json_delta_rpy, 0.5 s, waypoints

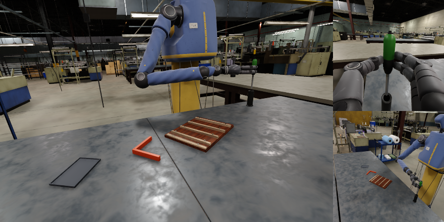R 496 234 271, 25 97 -1, 97 -25 -2, 23, tips 0 -23 176, 15 22 177, -15 22 177. Base. Camera 1408 -690 374, -91 27 -31, 30 95 -6

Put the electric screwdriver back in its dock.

{"arm": {"position": {"x": 0.9, "y": -1.2, "z": -72.4}, "rotation": {"roll": 0.1, "pitch": -0.4, "yaw": 0.0}, "grip": 0.06, "thumb": {"thumb_x": 0.0, "thumb_y": 24.2, "thumb_z": -10.1}, "index": {"index_x": 0.0, "index_y": -19.1, "index_z": -7.1}, "middle": {"middle_x": 0.0, "middle_y": -19.3, "middle_z": -7.3}}, "base": {"forward": 0.0, "left": 0.2, "turn_left": 0.0}}
